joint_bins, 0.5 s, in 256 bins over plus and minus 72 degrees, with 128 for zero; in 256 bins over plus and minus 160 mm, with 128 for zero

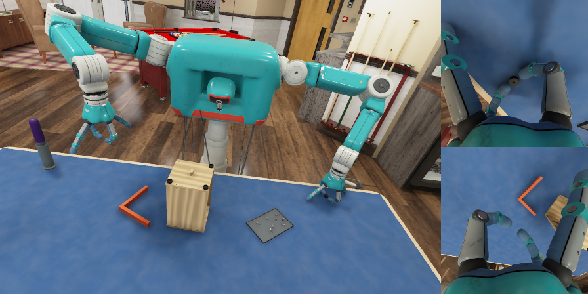R joints 96 76 -94 107 104 -77 -18, 444 -321 269, 0 0 -100, 42 91 0, 17, tips 0 -15 111, 96 0 109, 0 15 111, -96 0 109. L joints 19 91 -65 113 -111 46 59, 256 498 -1, 0 0 -100, 92 40 0, 24, tips 0 19 111, 96 0 108, 0 -19 111, -96 0 108. Torso joints 474. Base. Camera 1038 39 695, -83 -1 -55, -9 99 11

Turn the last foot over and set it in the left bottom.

128 128 128 128 128 128 128 34 128 128 128 128 128 128 128 128 128 128 128 128 128 129 128 129 128 128 128 50 128 129 129 128 128 128 128 128 129 128 128 128 128 128 128 128
